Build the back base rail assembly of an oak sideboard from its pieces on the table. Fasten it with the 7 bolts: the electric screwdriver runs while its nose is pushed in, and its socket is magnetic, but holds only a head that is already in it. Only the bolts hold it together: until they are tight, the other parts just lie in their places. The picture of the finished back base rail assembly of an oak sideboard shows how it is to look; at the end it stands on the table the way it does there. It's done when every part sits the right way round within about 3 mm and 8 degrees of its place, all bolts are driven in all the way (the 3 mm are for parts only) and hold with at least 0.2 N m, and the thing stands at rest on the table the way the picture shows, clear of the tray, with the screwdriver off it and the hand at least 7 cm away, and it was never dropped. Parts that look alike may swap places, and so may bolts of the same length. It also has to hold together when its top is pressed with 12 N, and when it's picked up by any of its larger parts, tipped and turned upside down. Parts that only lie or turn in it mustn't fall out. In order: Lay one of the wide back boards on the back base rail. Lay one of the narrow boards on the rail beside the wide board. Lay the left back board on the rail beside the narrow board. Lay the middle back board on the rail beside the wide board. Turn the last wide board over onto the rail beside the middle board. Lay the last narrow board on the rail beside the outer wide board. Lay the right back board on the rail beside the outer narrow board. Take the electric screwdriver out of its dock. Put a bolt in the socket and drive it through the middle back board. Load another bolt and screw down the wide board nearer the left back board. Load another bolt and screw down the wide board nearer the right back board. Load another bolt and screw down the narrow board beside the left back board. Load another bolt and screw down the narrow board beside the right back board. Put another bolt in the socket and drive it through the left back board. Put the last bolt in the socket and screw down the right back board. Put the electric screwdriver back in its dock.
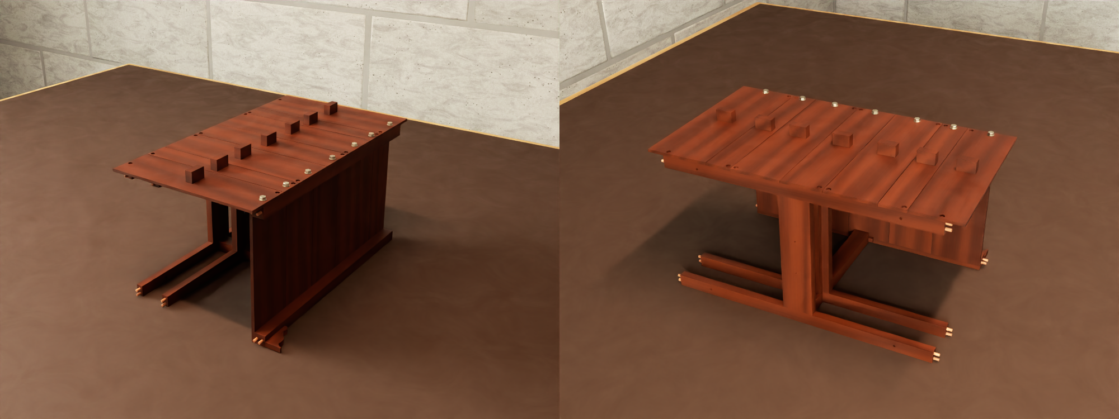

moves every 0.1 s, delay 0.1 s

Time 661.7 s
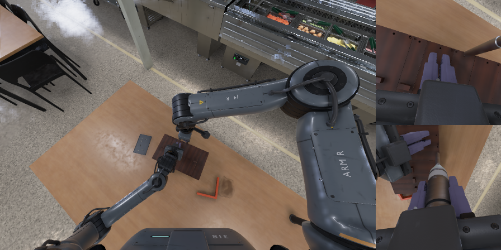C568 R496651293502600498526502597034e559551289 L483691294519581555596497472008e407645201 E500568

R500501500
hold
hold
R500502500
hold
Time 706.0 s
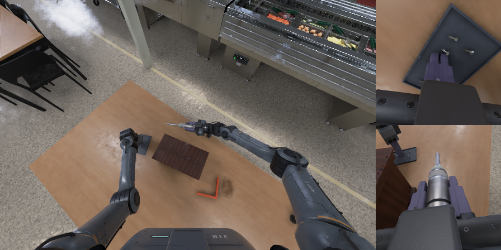C568 R495696324410537523525501597034e590621259 L407733304504600496598497519002e432647223 E500568

hold
hold
hold
hold
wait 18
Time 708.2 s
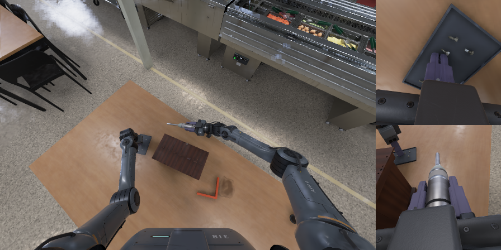C568 R495696324410537523525501597034e590621259 L407733304504600496598497519002e432647223 E500568

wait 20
L500499500
L500494500
L501488500500499500500
L503481502500498500500
L506479506500495499500
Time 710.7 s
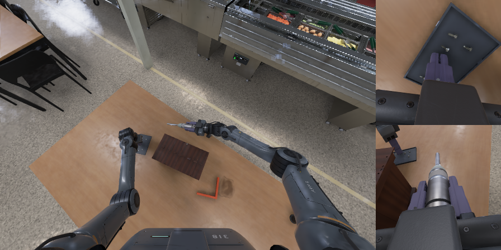C568 R495696323410537523525501597034e590621259 L408728304504600496598497521002e433647221 E500568

L510481511500491498500
L514485516500487498500
L517489518499484498500
L518494519499483497500
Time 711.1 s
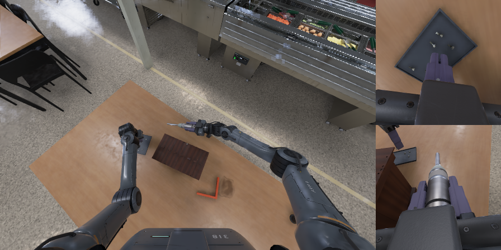C568 R495696324410537523526501597034e590621259 L413721310507600497592494539002e435646226 E500568

L518496519499483497500
L519497519499483498500
L519497519499483498500
L519497519499484498500
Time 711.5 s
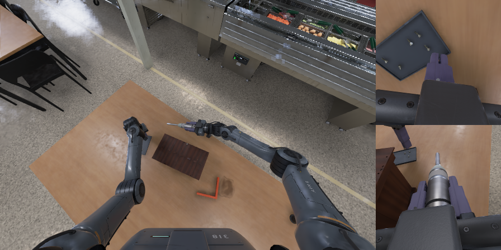C568 R495696324410537523525501597034e590621259 L420720318512599498581492559002e437644232 E500568

L520496519498484498500
L520496519498484498500
L520496519498484498500
L520497518498484499500
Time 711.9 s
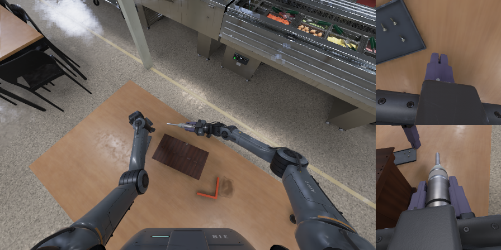C568 R495696324410537523525501597034e590621259 L430718327516599498561492579002e442639244 E500568

L520497518498484499500
L520497517498484499500
L520496517497484499500
L522495515497485500500
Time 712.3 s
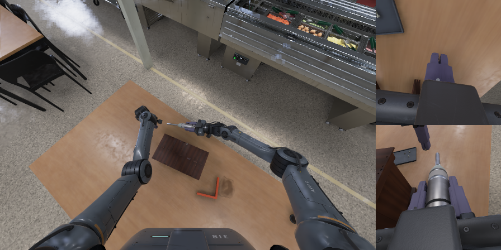C568 R495696324410537523525501597034e590621259 L439717335518598499539494592002e446632254 E500568

L523494512498487500500
L523495507498490500500
L519495503499494500500
L514495501500497500500
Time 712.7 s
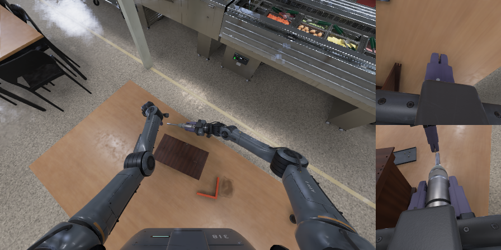C568 R495696324410537523525501597034e590621259 L447715339518598499525497597002e449628259 E500568

L507498500
L503499500
hold
hold
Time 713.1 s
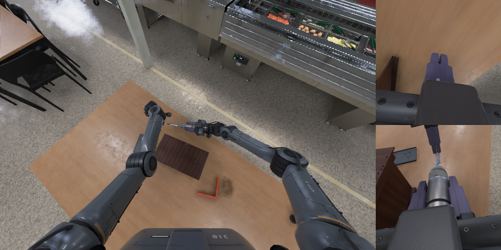C568 R495696324410537523525501597034e590621259 L450714339518598499524497597002e451627259 E500568

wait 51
R498500501
R495502501
R492503501
R491503501
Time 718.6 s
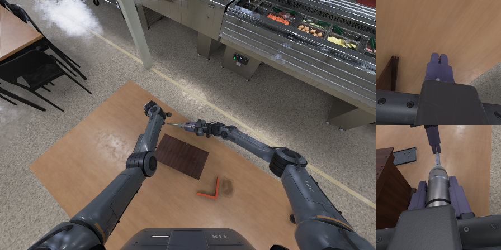C568 R494697324410537523525501597034e589621259 L450714339518598499524497597002e451627259 E500568

R493502501
R496501502 L500499500
R498500501
R498499501
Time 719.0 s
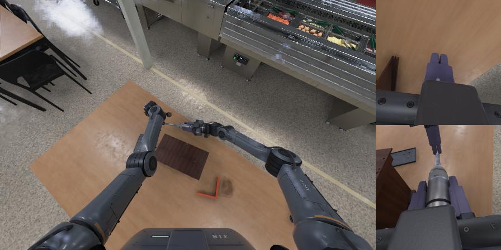C568 R491698324410537523525501597034e586622260 L450714339518598499524497597002e451627259 E500568

hold
R499499500
R499499501501500501500
R498500501
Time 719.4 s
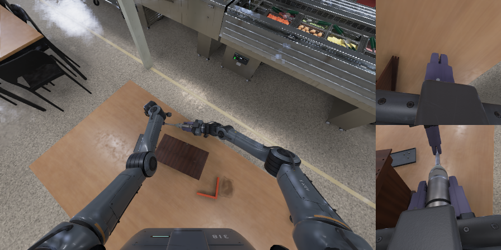C568 R490698324410537523525501597034e585622260 L450713339518598499524497597002e451627259 E500568

R498499501
hold
hold
hold
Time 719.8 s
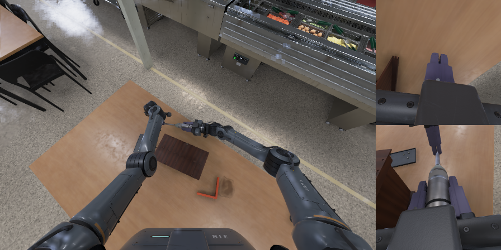C568 R490698324410537523525500597034e585623260 L450713339518598499524497597002e451627259 E500568

hold
hold
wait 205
L501501500500500500515
L501501500500500500507
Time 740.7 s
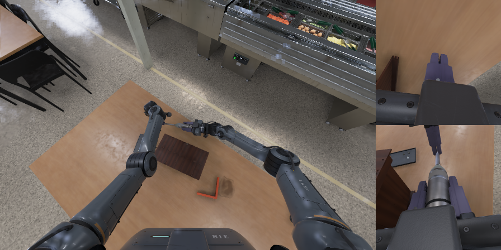C568 R490698324410537523525500597034e585622260 L450714339518598499524497597002e451627259 E500568

hold
hold
R502500500 L498498501
R504498500 L496493501
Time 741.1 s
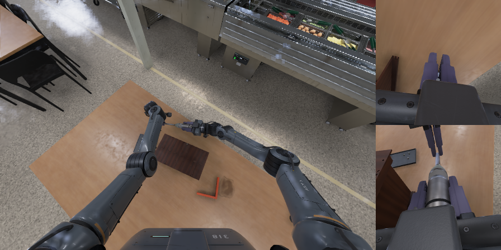C568 R490698324410537523525500597034e585623260 L450714338518598499524497597008e451627259 E500568

R508496498 L495489502
R512495496 L494488502
R513495496 L496491501
R511496497 L498495500
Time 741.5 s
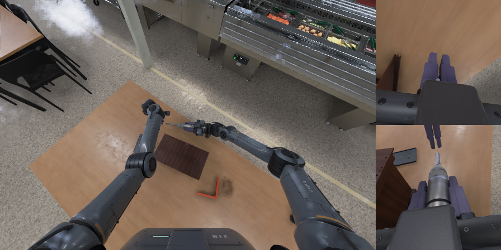C568 R494697323410537524526500597034e588622259 L448709339518598499524496597008e450628258 E500568

R507495498499499500500 L499499500
R504492499497498501500
R502486500495496501500 L498499502
R502479500492494501500 L494496503501502501500
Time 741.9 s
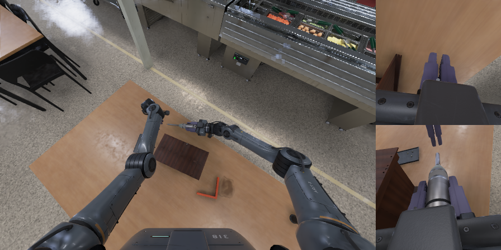C569 R497693322409537519522505597034e592619260 L448708339518598499524497597008e450628258 E500568

R503472500490492502500 L488492505502504503500
R504466500487491502500 L480486509504506506500
R504463499486490502500e503473520 L474481512506509508500
R503460498487489501500 L469478515507511509500
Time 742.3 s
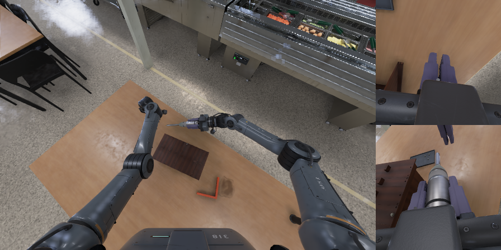C569 R498681322407538503511520597034e594613264 L441704342511599503531494595008e447629258 E500568

R502460498487489501500 L469477516507512509500
R500459498487489501500 L472475518508512509500
R497461496489488500500 L477475519508513509500
R493465493491487498500 L483476519508513508500
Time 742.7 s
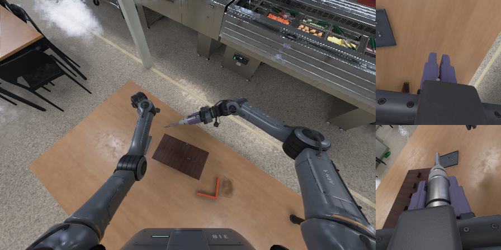C568 R499663322409535480495539592034e593601273 L428693349499599513549489587008e440631256 E500568

R489468488493487496500 L488477518509512508500
R484471483496488493500 L494479517510512508500
R483474479499489490500 L500482514509512507500
R483473479501491489500 L505486509508512507500
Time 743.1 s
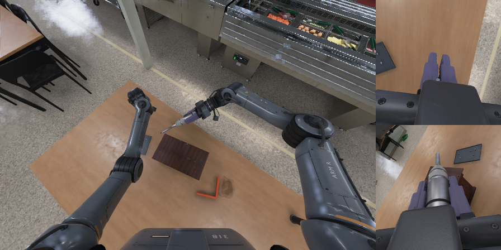C568 R493648315419543459482547586034e586586282 L424682357490595529568485572008e436633254 E500568

R486473480503493487500 L508489503508513507500
R492475480503494486500 L511492496507513507500
R496477480503495485500 L512496488506513508500
R498479482503496484500 L513500480505513508500
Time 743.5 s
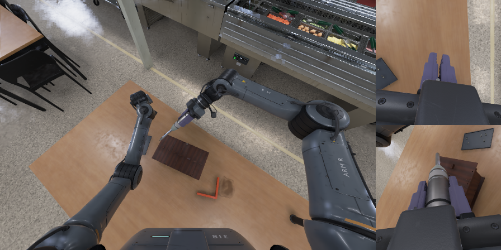C568 R489638307433559455483547587034e585578284 L428679357487591540581486558008e435637248 E500568

R499482484503497484500 L513503471504514508500
R500486486503498484500 L513504463502515508500
R501491489504500484500e486474505 L514506459501515507500
R501496492506501484500 L516507458501515506500e484510457
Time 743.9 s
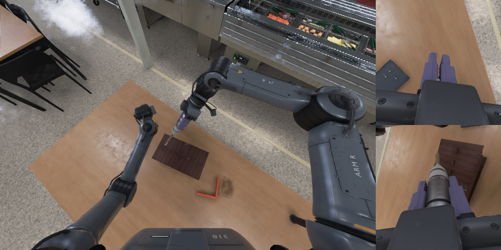C568 R489630300454578458494544589034e579564287 L435680340486587547593496535008e427644228 E500568

R501499494507501485500e482481504 L519507458501516505500
R500502495507502485500 L520506457500516503500e485510459
R498501498508503486500e479481502 L522500462501516502500
R498506498508504487500e477479501 L524502464501517501500
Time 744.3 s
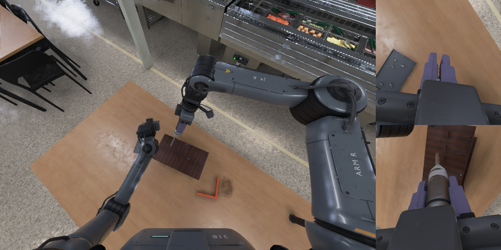C568 R488632298470590468505535594034e573559288 L443684324492586551599501515008e423648213 E500568

R497505500510504487500 L529500466502517500500e509501456
R498510501510505487500e473486500 L533503467503516498500
R497514501510506488500 L534505470504516497500
R496515502510506488500e469488499 L535506475504515497500
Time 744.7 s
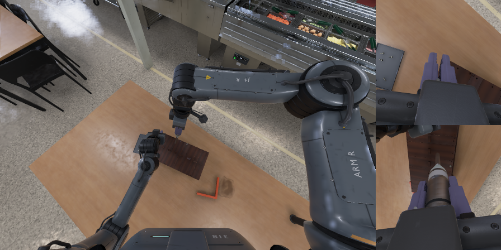C568 R486635297490598486518516597034e560550289 L458683308508583555599500486008e427648190 E500568

R497518501509505489500e468490498 L533510480504513497500e512495472
R497518502507504492500 L526513485503510497500
R498517500505502495500 L518514489502507497500
R499512500503501497500 L511511495501504498500
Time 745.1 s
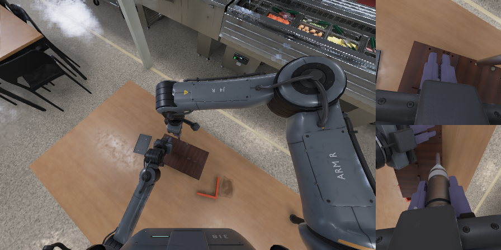C569 R484643297501600496525504597034e550548288 L469688301519580556596497472008e430646182 E500568

R500507500 L504507498
L501503500
hold
hold
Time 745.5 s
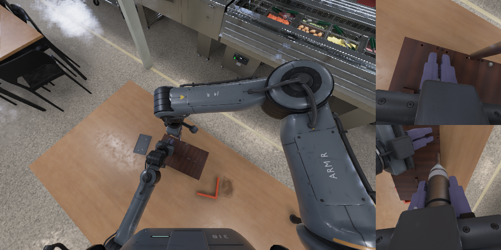C568 R484646297503600498526501597034e547550288 L471690300521580557595496470008e431646180 E500568

hold
hold
hold
hold
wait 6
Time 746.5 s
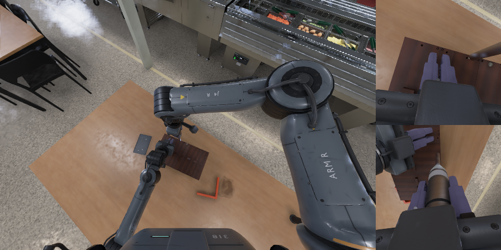C568 R484646297503600498526501597034e547550288 L471690300521580557595496470008e431646180 E500568

hold
hold
hold
hold
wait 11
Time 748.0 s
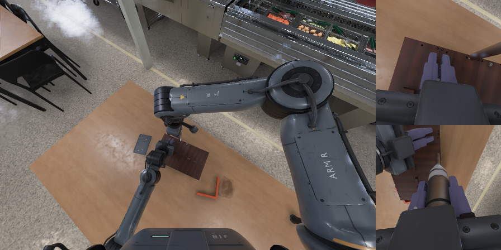C568 R484646297503600498526501597034e547550288 L471690300521580557595496470008e431646180 E500568

hold
hold
hold
hold
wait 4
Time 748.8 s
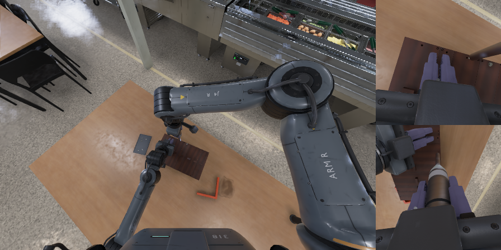C568 R484646297503600498526501597034e547550288 L471690300521580557595496470008e431646180 E500568

hold
hold
hold
hold
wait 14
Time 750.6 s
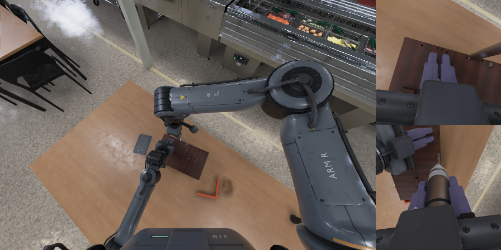C568 R484646297503600498526501597034e547550288 L471690300521580557595496470008e431646180 E500568

hold
hold
hold
hold
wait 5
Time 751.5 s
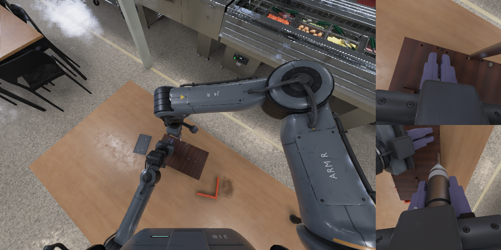C568 R484646297503600498526501597034e547550288 L471690300521580557595496470008e431646180 E500568

hold
hold
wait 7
R501501501
R502504501
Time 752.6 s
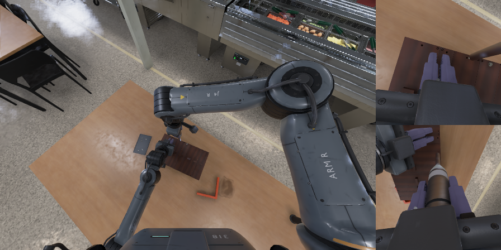C568 R484646297503600498526501597034e548550288 L471690300521580557595496470008e431646180 E500568

R502506501
R501506501
R500504501
hold
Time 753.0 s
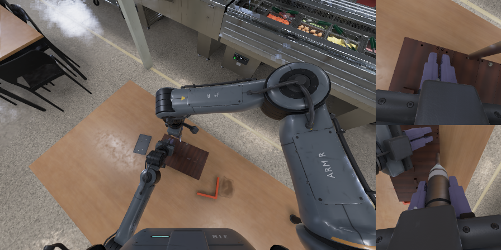C568 R485649297503600498526501597034e548552288 L471690300521580557595496470008e431646180 E500568

R500500500
hold
hold
hold
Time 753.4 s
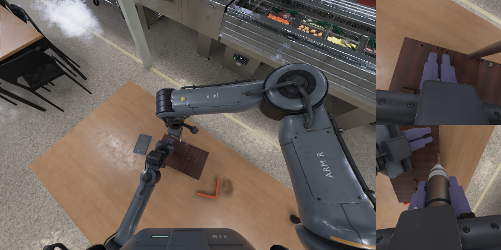C568 R485650297503600498526501597034e548552288 L471690300521580557595496470008e431646180 E500568

R499500500
hold
R500499500
R501499500
hold
R500500501
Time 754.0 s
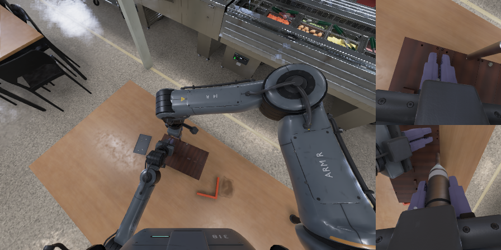C568 R485650297503600498526501597034e548553288 L471690300521580557595496470008e431646180 E500568

R499500501
R499501501
hold
hold
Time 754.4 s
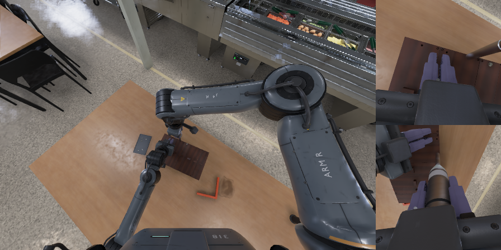C568 R485650297503600498526502597034e547553288 L471690300521580557595496470008e431646180 E500568

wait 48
L500501500
L500502501
L500503501
L501504502
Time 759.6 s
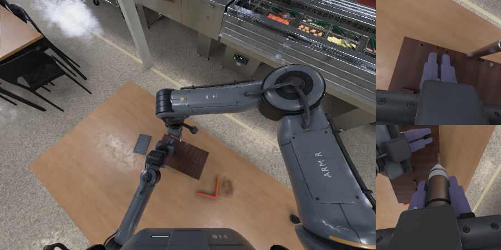C568 R485650297503600498526502597034e547553288 L471691300521580556595496470008e431646180 E500568

L501504501
R500501501 L500503501
R500502501 L499503501
R500502501 L500502501
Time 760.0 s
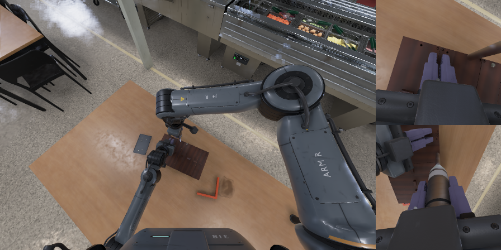C568 R485651297503600497526502597034e547554288 L471692300522580557595496469007e431646181 E500568

R500502501 L500502501
R499503501
R499504501
R500504500
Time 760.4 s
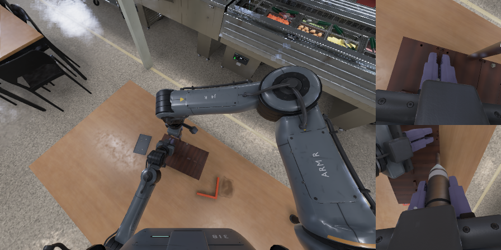C568 R484652298504600497526502597034e546554288 L471692301522580557595496469008e432646181 E500568

R500504500
hold
R500503500
hold
